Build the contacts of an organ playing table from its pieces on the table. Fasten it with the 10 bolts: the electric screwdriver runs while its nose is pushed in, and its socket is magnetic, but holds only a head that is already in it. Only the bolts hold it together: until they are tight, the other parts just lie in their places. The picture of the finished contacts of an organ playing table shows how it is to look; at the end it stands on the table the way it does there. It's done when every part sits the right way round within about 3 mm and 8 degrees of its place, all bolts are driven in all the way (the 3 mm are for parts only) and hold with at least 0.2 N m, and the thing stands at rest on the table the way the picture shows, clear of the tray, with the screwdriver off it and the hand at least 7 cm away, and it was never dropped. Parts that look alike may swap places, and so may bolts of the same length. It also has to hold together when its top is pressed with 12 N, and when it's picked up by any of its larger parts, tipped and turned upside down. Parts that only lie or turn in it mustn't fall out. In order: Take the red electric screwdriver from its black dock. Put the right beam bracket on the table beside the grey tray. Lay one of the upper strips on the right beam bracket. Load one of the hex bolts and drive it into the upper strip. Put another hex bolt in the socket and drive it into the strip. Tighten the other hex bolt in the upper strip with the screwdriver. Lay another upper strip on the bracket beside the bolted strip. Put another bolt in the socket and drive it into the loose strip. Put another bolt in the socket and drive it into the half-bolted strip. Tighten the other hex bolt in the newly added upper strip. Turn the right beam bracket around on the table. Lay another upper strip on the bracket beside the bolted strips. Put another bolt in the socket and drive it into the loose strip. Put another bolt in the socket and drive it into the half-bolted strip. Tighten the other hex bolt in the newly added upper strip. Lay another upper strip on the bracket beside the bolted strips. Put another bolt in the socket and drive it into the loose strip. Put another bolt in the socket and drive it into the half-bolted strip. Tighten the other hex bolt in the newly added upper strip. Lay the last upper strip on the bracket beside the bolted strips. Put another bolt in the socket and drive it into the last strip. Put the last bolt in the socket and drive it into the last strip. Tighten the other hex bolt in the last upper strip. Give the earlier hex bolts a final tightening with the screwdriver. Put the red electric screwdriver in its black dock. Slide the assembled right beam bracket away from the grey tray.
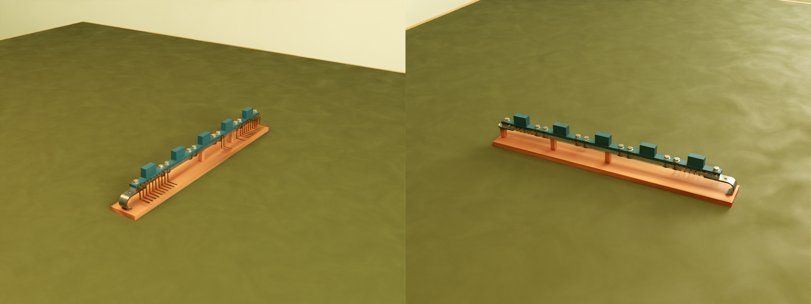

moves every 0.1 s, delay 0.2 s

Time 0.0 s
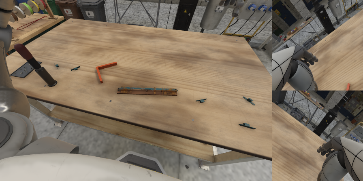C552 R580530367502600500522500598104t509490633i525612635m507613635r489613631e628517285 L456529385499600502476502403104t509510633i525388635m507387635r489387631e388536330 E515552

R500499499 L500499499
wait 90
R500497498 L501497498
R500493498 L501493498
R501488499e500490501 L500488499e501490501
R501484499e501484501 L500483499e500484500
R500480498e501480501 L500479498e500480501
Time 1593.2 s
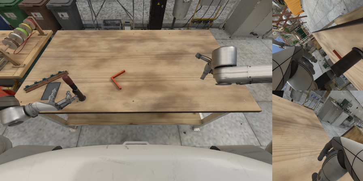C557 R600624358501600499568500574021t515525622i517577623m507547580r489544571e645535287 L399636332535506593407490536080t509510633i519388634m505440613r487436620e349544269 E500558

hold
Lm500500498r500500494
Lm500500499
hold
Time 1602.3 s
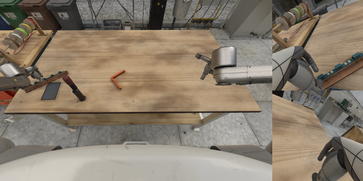C558 R600624357501600499568500574021t515525622i517577623m507547580r489544571e645536287 L327661379506600507560502420011t517468622i518430624m507453580r489456571e354562280 E500558

L502507499
L500507499
L500506499
L501505499
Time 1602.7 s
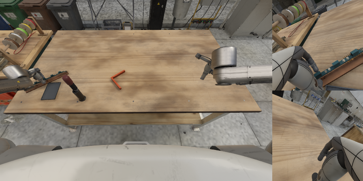C558 R600624357501600499568500574021t515525622i517577623m507547580r489544571e645536287 L328665379506600507560502420011t517468622i518430624m507453580r489456571e355565281 E500558

L501503499
hold
hold
hold
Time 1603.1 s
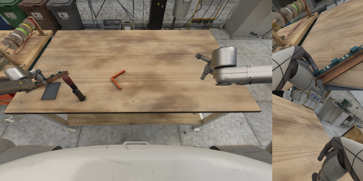C558 R600624357501600499568500574021t515525622i517577623m507547580r489544571e645536287 L328667379506600507560502420011t517468622i518430624m507453580r489456571e356567282 E500558

Lt501497500i500503500
Lt501495500i500505500
hold
Lt501495500i501505500
Lt501495500i501505500
Lt501495500i501505500
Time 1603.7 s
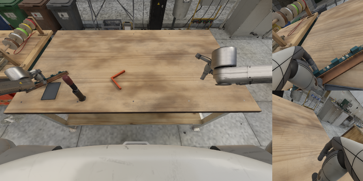C558 R600624357501600499568500574021t515525622i517577623m507547580r489544571e645536287 L328667379506600507560502420005t517464622i518434624m507453580r489456571e356568282 E500558

Lt501495500i500505500
Lt500499500i500501500
Lt500497499i500504498m500500499r500500499
Lt500494497i501507496m500500496r500500497
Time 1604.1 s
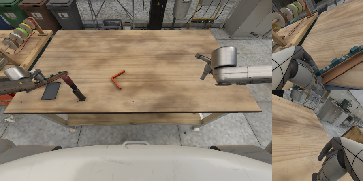C558 R600624357501600499568500574021t515525622i517577623m507547580r489544571e645536287 L328667379506600507560502420000t518460623i519438624m507453580r489456571e356568282 E500558

Lt500494497
Lt500493498i501507497m500500496r500500497
Lt500493498m500500497r500500497
Lt500493498m500500497r500500497
Lt500493497m500500497r500500497
Lt500494498m500500497r500499497
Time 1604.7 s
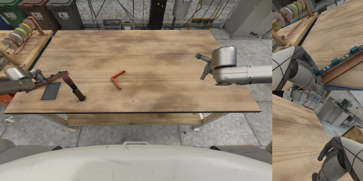C558 R600624357501600499568500574021t515525622i517577623m507547580r489544571e645536286 L328667379506600507560502420000t518459622i519439624m507453575r489456567e356568282 E500558

Lt500494498m500500497r500499497
Lt500494498m500500497r500499497
Lt500494498m500499497r500499497
Lt500494498
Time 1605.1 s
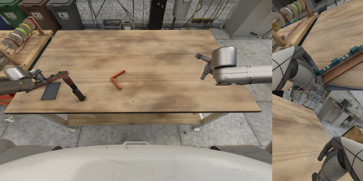C558 R600624357501600499568500574021t515525622i517577623m507547580r489544571e645535286 L328667379506600507560502420000t518459622i519439624m507453571r489455563e356568282 E500558

Lt500494498r500499499
L500498500t500494498m500499499r500499499
L500498503t500494498
L500498506t500493497e506498513
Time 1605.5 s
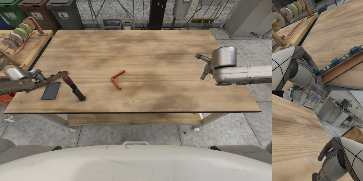C558 R600624357501600499568500574021t515525622i517577623m507547580r489544571e645536286 L328667379506600507560502420000t518459622i519439624m507452568r489454561e356568282 E500558

L499499508t500493497
L498498510t500494498
L498498510t500494498
L499498510t500494498
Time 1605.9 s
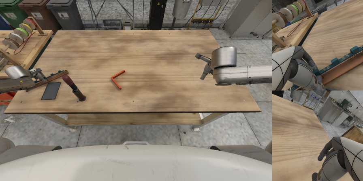C557 R600624358501600499568500574021t515525622i517577623m507547580r489544571e645536287 L327667382506600507560502420000t518459622i519439624m507451568r489454560e358567286 E500558

L499498510t500494498
L498498509t500494498
L499499510t500494498
L499499507t500493498
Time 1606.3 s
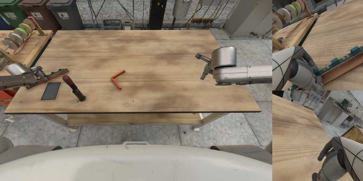C558 R600624357501600499568500574021t515525622i517577623m507547580r489544571e645536286 L326667387507600507560502420000t518459622i519440624m507451568r489454560e361568291 E500558

L501499504t500495498i501504498
L500498501t500498499i500501499
Lt500501500i500499500
hold
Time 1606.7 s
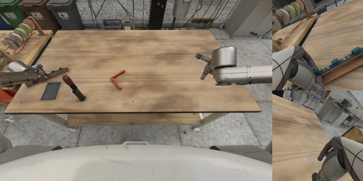C558 R600624357501600499568500574021t515525622i517577623m507547580r489544571e645536286 L325667390507600507560502420000t518460622i519440624m507451568r489454560e364568296 E500558

Lt500501500i500499500
Lt500501500
Lt500503500i500497500
Lt499506500i499494500m500501504r500501503
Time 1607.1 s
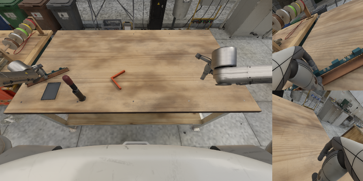C558 R600624357501600499568500574021t515525622i517577623m507547580r489544571e645535286 L325667390506600507560502420000t518461623i519438624m507451568r489454560e365568296 E500558

Lt499508499i499493500m500501506r500501506
Lt499506499m500500506r500501507
Lt500502500m500500507r500501506
Lm500500506r500501505
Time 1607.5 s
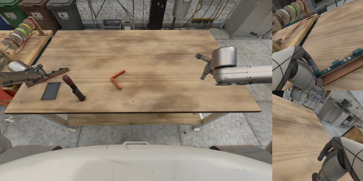C558 R600624357501600499568500574021t515525622i517577623m507547580r489544571e645535286 L325667390506600507560502420008t517467622i518433624m507452571r489454563e365568296 E500558

Lm500501505r500502504
Lt500499500m499500502
Lm499500502
hold
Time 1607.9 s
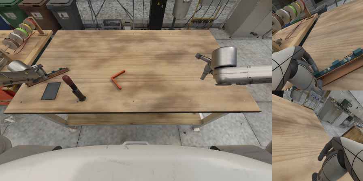C558 R600624357501600499568500574021t515525622i517577623m507547580r489544571e645536286 L325667390506600507560502420011t516469622i518430624m507453578r489456570e365568296 E500558

Lm500500501
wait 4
L501497499
L501495498
L501492498
L502489498
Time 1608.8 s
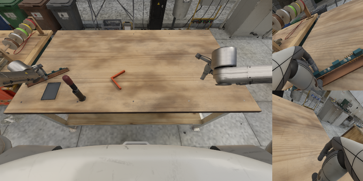C558 R600624357501600499568500574021t515525622i517577623m507547580r489544571e645536286 L325667390506600507560502420011t517468622i518430624m507453580r489457571e365568297 E500558

L502485499
L502482498
L501480498
L502479499
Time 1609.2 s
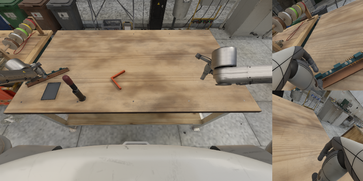C558 R600624357501600499568500574021t515525622i517577623m507547580r489544571e645535286 L325663391506600507560502420011t517468622i518430624m507453580r489457571e363565295 E500558

L502482499
L502487498
L501492498
hold
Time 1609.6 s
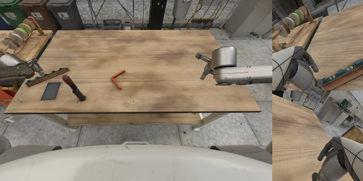C558 R600624357501600499568500574021t515525622i517577623m507547580r489544571e645535286 L325655391506600507560502420011t517468622i518430624m507453580r489457571e360559293 E500558

hold
hold
hold
hold
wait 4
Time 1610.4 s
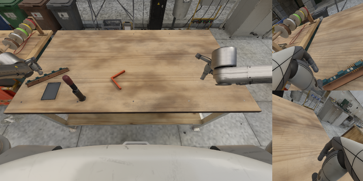C558 R600624357501600499568500574021t515525622i517577623m507547580r489544571e645536286 L325653390506600507560502420011t517468622i518430624m507453580r489457571e360558292 E500558

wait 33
L500497497t500502500i500498500
L499492494t499506500i499494500
L497486487t499509500i499491500
L495480477t498511500i498489500
L491478468t498511503i499489503e485476474
L488480460t498511505i499490505
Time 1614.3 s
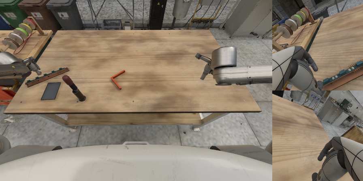C558 R600624357501600499568500574021t515525622i517577623m507547580r489544571e645535286 L324651388506600507560502420018t516473622i517425624m507453580r489457571e358555289 E500558

L486484456i500494505
L485488455t499505503
L485490455
L486492456t500502500
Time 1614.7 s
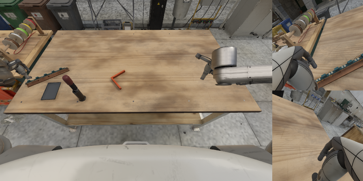C558 R600624357501600499568500574021t515525622i517577623m507547580r489544571e645535287 L319642373505600507560503420038t513486627i516412629m507453580r489457571e351545275 E500558

L488493460t500499500
L491495470
L494497481
L498499491
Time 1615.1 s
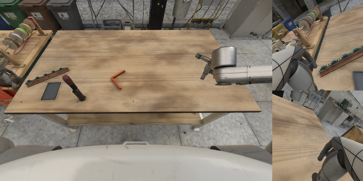C557 R600624358501600499568500574021t515525622i517577623m507547580r489544571e645536287 L312639355506600507560502420040t513488628i516412630m507453580r489457571e347538261 E500558

hold
L502499499
hold
hold
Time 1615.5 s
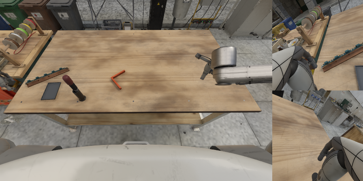C557 R600624358501600499568500574021t515525622i517577623m507547580r489544571e645536287 L311638350506600507560502420038t513487628i516412630m507453580r489457571e347536258 E500558

hold
hold
hold
hold
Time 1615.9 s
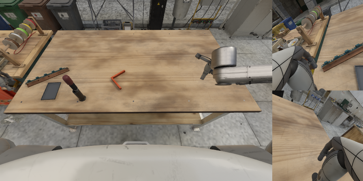C557 R600624358501600499568500574021t515525622i517577623m507547580r489544571e645536287 L311638350506600507560502420038t513487628i516412630m507453580r489457571e347536258 E500558

hold
hold
hold
hold
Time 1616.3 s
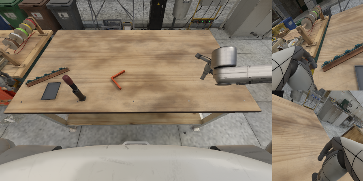C557 R600624358501600499568500574021t515525622i517577623m507547580r489544571e645536287 L311638350506600507560502420038t513487628i516412630m507453580r489457571e347536258 E500558

done
